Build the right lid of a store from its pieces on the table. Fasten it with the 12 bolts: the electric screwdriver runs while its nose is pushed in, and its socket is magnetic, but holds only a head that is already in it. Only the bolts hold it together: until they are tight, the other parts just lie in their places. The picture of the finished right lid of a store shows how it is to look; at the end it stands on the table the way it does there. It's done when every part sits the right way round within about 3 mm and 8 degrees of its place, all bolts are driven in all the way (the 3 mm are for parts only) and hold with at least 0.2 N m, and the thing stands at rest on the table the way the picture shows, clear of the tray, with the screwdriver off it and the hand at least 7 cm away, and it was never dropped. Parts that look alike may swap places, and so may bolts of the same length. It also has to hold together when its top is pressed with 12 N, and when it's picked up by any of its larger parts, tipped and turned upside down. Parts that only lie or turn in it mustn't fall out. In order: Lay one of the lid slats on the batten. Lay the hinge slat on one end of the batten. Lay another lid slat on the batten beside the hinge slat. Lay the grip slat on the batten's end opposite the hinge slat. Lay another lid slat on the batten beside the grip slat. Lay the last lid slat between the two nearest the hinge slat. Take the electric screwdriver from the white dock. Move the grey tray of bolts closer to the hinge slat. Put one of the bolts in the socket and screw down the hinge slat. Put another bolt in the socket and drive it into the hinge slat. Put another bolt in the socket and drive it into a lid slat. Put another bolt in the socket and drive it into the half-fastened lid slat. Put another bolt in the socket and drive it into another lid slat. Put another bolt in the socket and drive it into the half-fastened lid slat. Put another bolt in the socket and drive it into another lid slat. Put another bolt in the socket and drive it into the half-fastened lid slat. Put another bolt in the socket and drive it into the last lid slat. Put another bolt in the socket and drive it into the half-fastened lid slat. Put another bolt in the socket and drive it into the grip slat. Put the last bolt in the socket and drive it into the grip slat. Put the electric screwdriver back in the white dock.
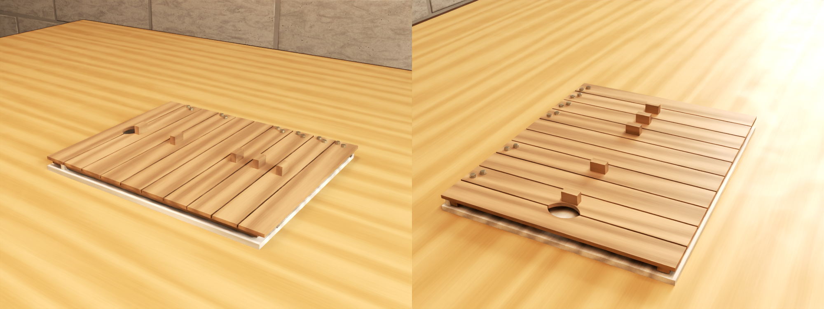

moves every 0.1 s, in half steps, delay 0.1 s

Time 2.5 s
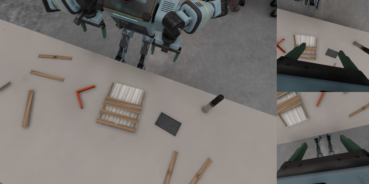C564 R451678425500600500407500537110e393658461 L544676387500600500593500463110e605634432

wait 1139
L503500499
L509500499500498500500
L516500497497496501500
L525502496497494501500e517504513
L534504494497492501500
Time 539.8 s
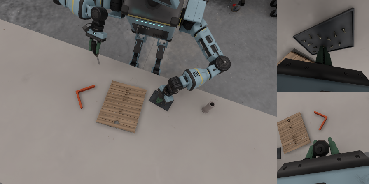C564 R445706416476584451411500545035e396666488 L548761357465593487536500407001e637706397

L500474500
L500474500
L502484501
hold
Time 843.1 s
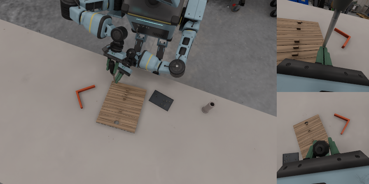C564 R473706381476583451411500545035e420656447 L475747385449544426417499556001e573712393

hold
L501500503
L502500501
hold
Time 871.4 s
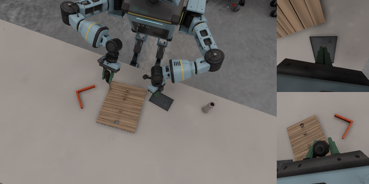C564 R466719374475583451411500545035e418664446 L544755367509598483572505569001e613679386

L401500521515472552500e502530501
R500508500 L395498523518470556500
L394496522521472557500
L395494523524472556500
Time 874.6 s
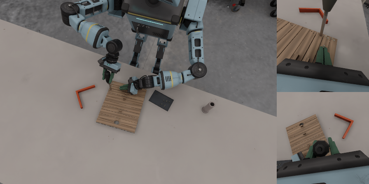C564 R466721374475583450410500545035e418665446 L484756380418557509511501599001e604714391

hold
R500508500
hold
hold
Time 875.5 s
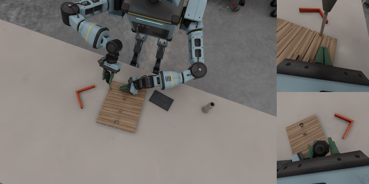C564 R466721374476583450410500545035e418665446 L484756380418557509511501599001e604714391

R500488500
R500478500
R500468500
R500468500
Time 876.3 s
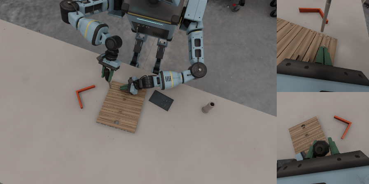C564 R466714374475584451411500545035e418662447 L484756380418557509511500599001e604714391

hold
hold
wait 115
R500492500 L500498500502502501500
R500486500 L500486500502504501500
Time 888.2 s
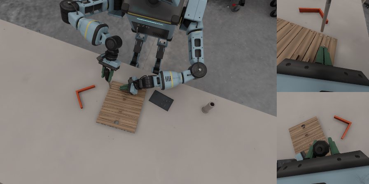C564 R466714374475584451411500545035e418662447 L484756380418557509511500599001e604714391

R506476500 L494482498501514503500
R516472502 L489486496502528507500e471534515
R523470500 L485492494504538512500
R534474500 L485492494505546515500
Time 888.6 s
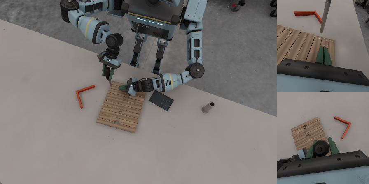C564 R468709374475584451411500545035e419660447 L482754379419554522525499597001e601717392

R542480501 L483490494505550515500
R536486501 L486490497506540513500
R526490499 L492490499503524510500
L496492499500512504500
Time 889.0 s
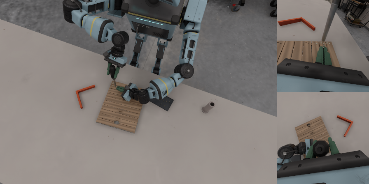C564 R475706374475583451411500545035e424657443 L479752378424544548554499584001e586721395

R506498502 L498494499
L500496500
hold
R500498500
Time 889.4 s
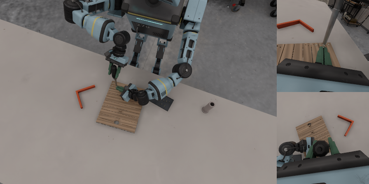C564 R477706374475583451411500545035e425657442 L479750378426543551557500582001e582720395

hold
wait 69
L501496498
L499492497
L499490497
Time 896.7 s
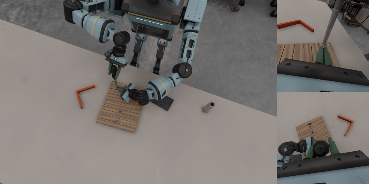C564 R477706374475583451411500545035e425657442 L479750378426543551557500582001e583719395

L498492499
L500494500
L500496500
L501496498
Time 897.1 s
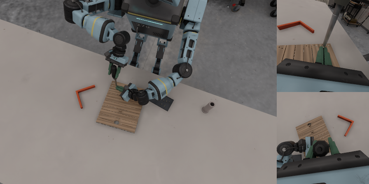C564 R477706374475583451411500545035e425657442 L479748377426543551557500582001e582719394

hold
L500498500
hold
L500498500
hold
L497498501
hold
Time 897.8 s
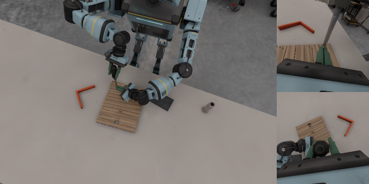C564 R477706374475583451411500545035e425657442 L479748377426543551557500582001e582718394

L499498502
L501498503
hold
L502500501
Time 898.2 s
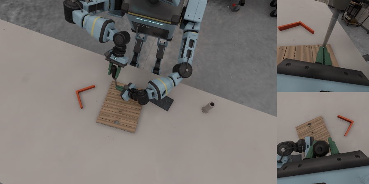C564 R477706374475584451411500545035e425657442 L479747378426543551557500583001e582718394

hold
L501500498
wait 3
L500502500
hold
hold
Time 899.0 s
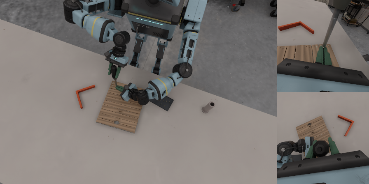C564 R477706374476583451411500545035e425657442 L479747377426543551557500582001e582718394

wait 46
L499502502498500499515
L499502502498500499511
L500502500500500500500
hold
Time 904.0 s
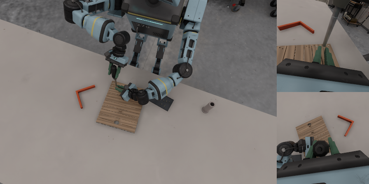C564 R477706374475583451411500545035e425657442 L479748377426544551557501582013e583718394

hold
L508500495
L520502486
L537504475491502501500
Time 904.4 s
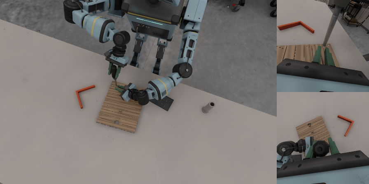C564 R477706374475583451411500545035e425657442 L479748377426543551557500582012e583718394

L552506470482506502500
L564506471463512503500
R499498502 L572508473445518503503
R491504501 L576506475439522503500
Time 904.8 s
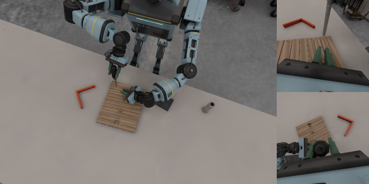C564 R477706374476584451411500545035e425657442 L490749371427550547560513579012e591717393

R477510498 L575504477439524503500
R458520493e477508517 L573504476438526500500
R446526491 L574506474439528498495
R451526494 L574504474442530495500
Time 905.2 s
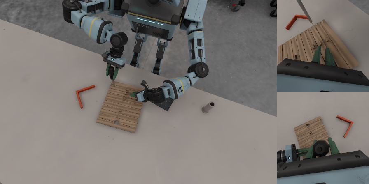C564 R472708373475584451411500545035e422658444 L506751366433568531571546553015e607713391

R467528498 L576506475443532492500
R485522499 L576502475444536490500
R496520500 L577504475445536486500
R500512500 L578504474449538483500
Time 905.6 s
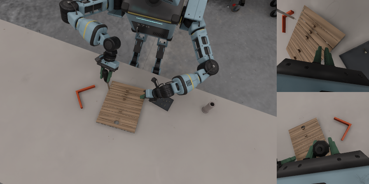C564 R464714372476584451410500545035e418662447 L522752361443581513582556511010e620708393

R500506500 L576502473449540481503
L576500475451540477500
L576500475453540476496
L576500475457542473500
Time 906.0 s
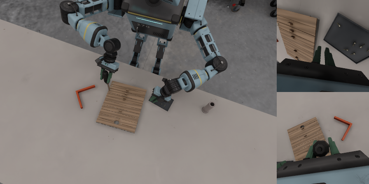C564 R464717372476584451411500545035e417663447 L539752355457590495586539467013e631703395

L573504476459540472500
L561512480466534477500
L544520484475524482500
L524524492485512488500
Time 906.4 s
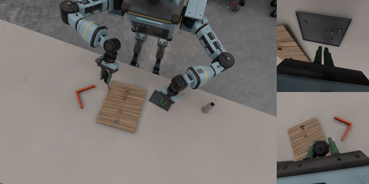C564 R464717372476584451411500545035e417663447 L554753350470593477576508435008e639699398

L508524496495504496500
L500516500
hold
hold
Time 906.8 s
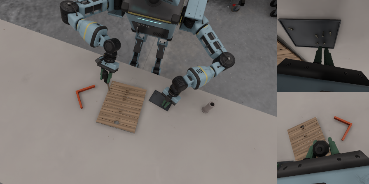C564 R464717372475584451411500545035e417663447 L558758349473593473572500431008e641700399

hold
hold
hold
hold
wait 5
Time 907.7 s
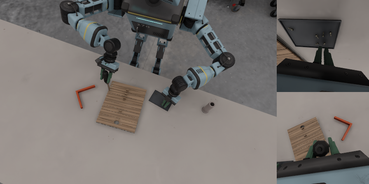C564 R464717372475584451411500545035e417663447 L557758349473593473572501431008e641701399

hold
hold
hold
hold
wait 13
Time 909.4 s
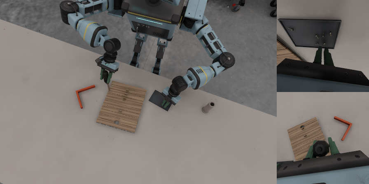C564 R464717372475584451411500545035e417663447 L557758349473593473572501431008e641701399

hold
hold
hold
hold
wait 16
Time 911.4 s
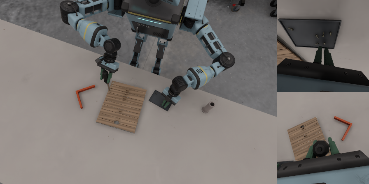C564 R464717372475584451411500545035e417663447 L557758349473593473572501431008e641701399

hold
hold
hold
hold
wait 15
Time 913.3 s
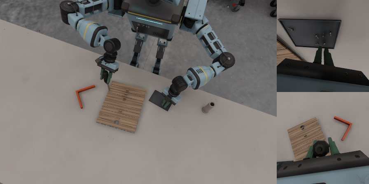C564 R464717372475584451411500545035e417663447 L557758349473593473572501431008e641701399

hold
hold
hold
hold
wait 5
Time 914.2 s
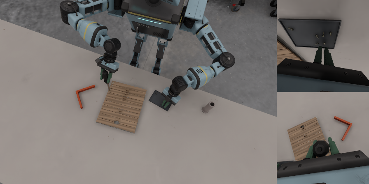C564 R464717372475584451411500545035e417663447 L557758349473593473572501431008e641701399

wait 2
L500502500
R500500500 L502504501
R500502500 L502510501
L502516501
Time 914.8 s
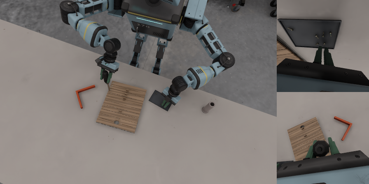C564 R464717372476584451411500545035e417663447 L558758349473593473572501431008e641701399

R502500501 L500516500
R502500501 L501512498
L501508498
R499500502 L500504500
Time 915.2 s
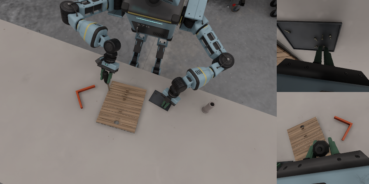C564 R464717372475584451411500545035e418663447 L558761349473593473572501431008e640702400

hold
hold
hold
R500500500
hold
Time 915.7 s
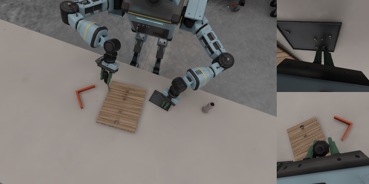C564 R464718372475583451411500545035e417663447 L558761349473592473572500431008e640702400

hold
hold
R501500498
L500504500500500500492
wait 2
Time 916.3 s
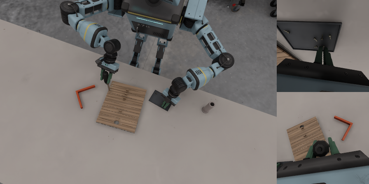C564 R464718372476584451411500545035e417664447 L558761349474592473572500431002e640702400

hold
L499498502
L499488502
L500478500
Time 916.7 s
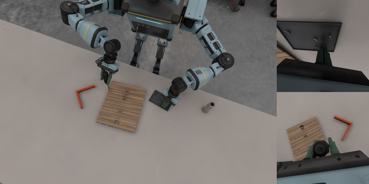C564 R464718372476584451411500545035e417664447 L558761349474593473572500431001e640702400

L500472500
L500478500
hold
hold
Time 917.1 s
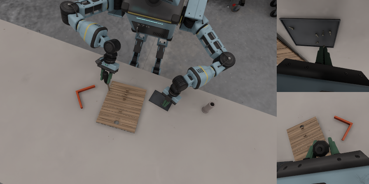C564 R464718372476584451411500545035e417664447 L558756349473592473572500431001e641700399

hold
hold
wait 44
L499496502502500501500
L497486503503500503500
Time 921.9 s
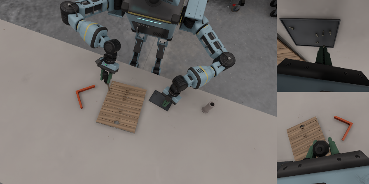C564 R464718372476584451411500545035e417664447 L558756349473593473572501431001e641700399

L485480507510498512500
L466478517524496528500
L450476526536494541500
R501502503 L445474528543494546500
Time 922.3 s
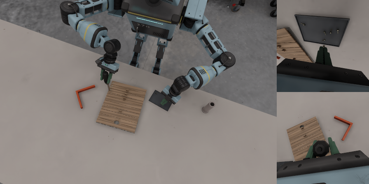C564 R464718372476584451411500545035e417664447 L553752352461590484572519434001e641700400

R501504503 L440472529544492548500e496518500
R500504500 L440472529545488546500
R500504500 L442472530548484543500
R500504500 L443472528549482542500
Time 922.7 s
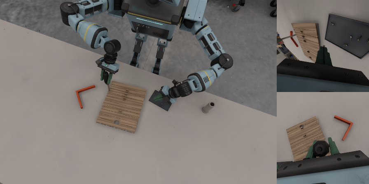C564 R464719372476584451411500545035e417665447 L540746358432573507562562453001e640704400

R500508500 L443474528550480538500
R500510500 L444476524551476534500
R500512500 L444480524553474530500
L445484522553472528500
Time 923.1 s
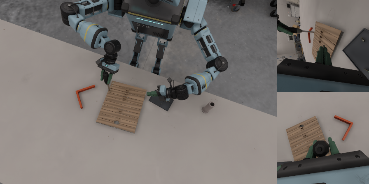C564 R464720372475583451411500545035e417665447 L528741363413547516546588491001e637712401

R500510500 L446486520555472525500
L448490519554470520500
L449494517554468516500e492520505
L449500515555466512500
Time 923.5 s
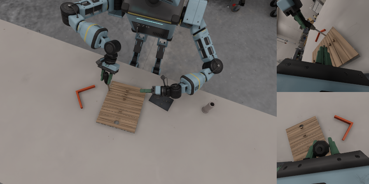C564 R464720372475583451411500545035e417665446 L516738367404525510527589536001e634720404

L449502515555464508500
L449506517554464503500
L452510514551466502500
R500510500 L462512511543472499500
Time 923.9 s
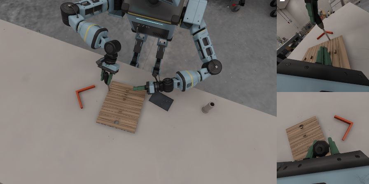C564 R464720372475583451411500545035e417665446 L505739371402518493507567574001e631720402

L469512510537476497500e463410450
L469514510539474493500e448408451
L460520511545468489500
L456530514549462482500
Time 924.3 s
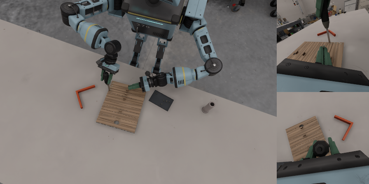C564 R464720372475583451411500545035e418665446 L497742373405524480492542591001e623703392

R498508499 L455530513549460478500
L458532516547464477500
L464532516543468477500e407446493
R500510500 L472532513535472481500
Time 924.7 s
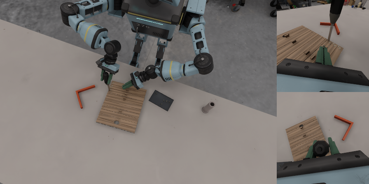C564 R464720372475583451410500545035e417665446 L488748377417547468470511595001e602686385

L482532508522482487500
L490528505511492493500
L497524503
L499520502
